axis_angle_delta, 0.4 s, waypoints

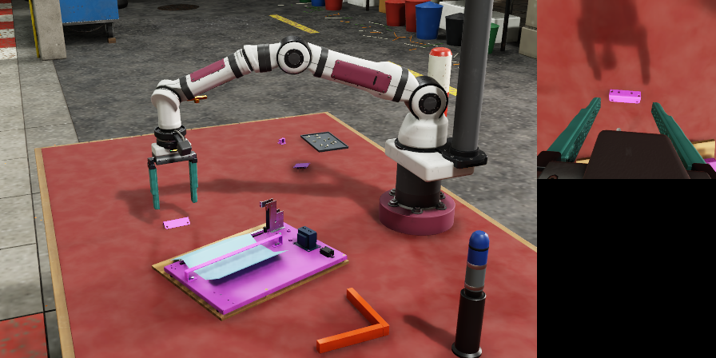R 521 -182 820, 0 0 -100, -100 -5 0, 77. Camera 795 1218 1456, -31 -87 -38, -94 34 -2

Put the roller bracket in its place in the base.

position: 0.3 0.4 -4.7; rotation: -0.13 -0.14 0.98 0.6
